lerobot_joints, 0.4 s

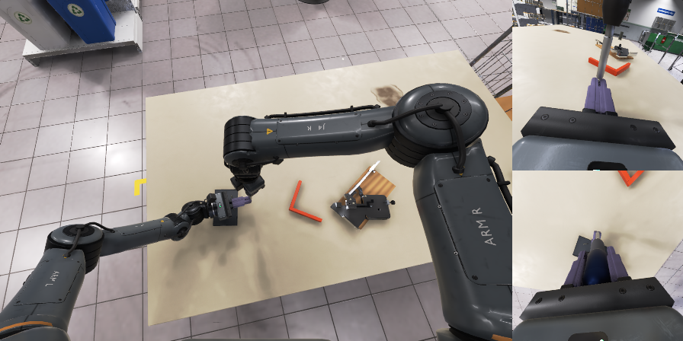R joints 93 4 -110 96 -71 1 55, 409 22 219, -1 -1 -100, -81 -58 1, 35. L joints 39 33 -111 69 35 36 -124, 404 32 54, 26 -96 -11, -96 -26 0, 2. Torso joints 511. Base. Head 0 69. Camera 216 0 858, 36 0 -93, 0 -100 0
{"right_j1.pos": 92.8, "right_j2.pos": 4.4, "right_j3.pos": -109.6, "right_j4.pos": 95.5, "right_j5.pos": -70.8, "right_j6.pos": 1.5, "right_j7.pos": 55.3, "right_grip.pos": 37, "left_j1.pos": 39.1, "left_j2.pos": 32.9, "left_j3.pos": -111.5, "left_j4.pos": 69.1, "left_j5.pos": 35.4, "left_j6.pos": 35.8, "left_j7.pos": -124.0, "left_grip.pos": 2, "t1.pos": 511.4, "forward.pos": 0.0, "left.pos": 0.0, "turn_left.pos": 0.0, "pan.pos": 0.0, "tilt.pos": 68.8}

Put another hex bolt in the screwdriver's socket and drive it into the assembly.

{"right_j1.pos": 96.9, "right_j2.pos": 3.3, "right_j3.pos": -113.6, "right_j4.pos": 98.1, "right_j5.pos": -66.7, "right_j6.pos": 3.2, "right_j7.pos": 36.0, "right_grip.pos": 0, "left_j1.pos": 40.2, "left_j2.pos": 33.6, "left_j3.pos": -112.8, "left_j4.pos": 70.7, "left_j5.pos": 36.4, "left_j6.pos": 35.1, "left_j7.pos": -123.5, "left_grip.pos": 5, "t1.pos": 505.3, "forward.pos": 0.0, "left.pos": 0.0, "turn_left.pos": 0.0, "pan.pos": 0.1, "tilt.pos": 68.8}
